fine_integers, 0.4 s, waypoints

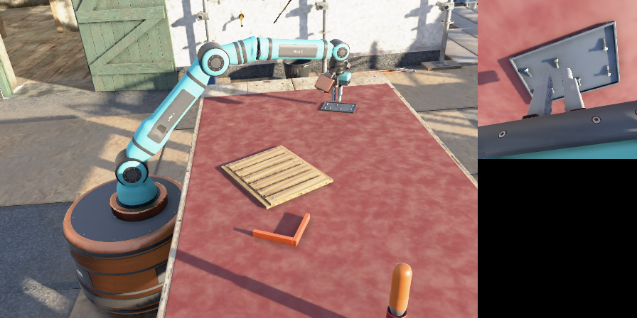R 1000 221 42, 0 -1 -100, 87 -49 1, 15. Base. Camera 611 -1668 832, -4 87 -49, 100 0 -8
100026,22070,4201,26958,15874,-104,1516,0,0,0

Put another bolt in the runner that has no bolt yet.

101007,23427,2064,26959,15874,-105,1216,0,12,2
